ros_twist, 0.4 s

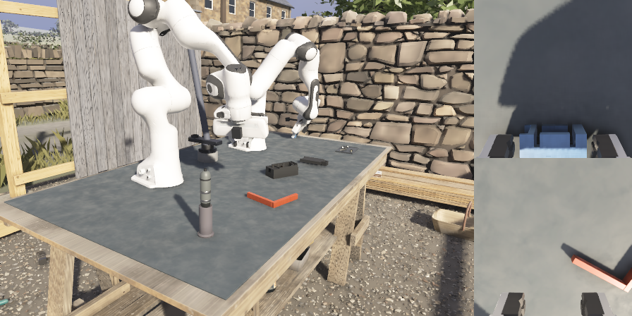R 378 -288 192, -6 25 -97, 97 26 1, 40. L 132 769 19, -42 -6 -90, -14 99 0, 55. Camera 1057 -1378 490, -52 81 -27, 84 54 2

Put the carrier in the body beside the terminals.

right_twist: {linear: {x: 0.000, y: 0.000, z: 0.000}, angular: {x: 0.00, y: 0.00, z: 0.00}}
right_gripper: {position: 0.040}
left_twist: {linear: {x: 0.000, y: 0.000, z: 0.000}, angular: {x: 0.00, y: 0.00, z: 0.00}}
left_gripper: {position: 0.045}
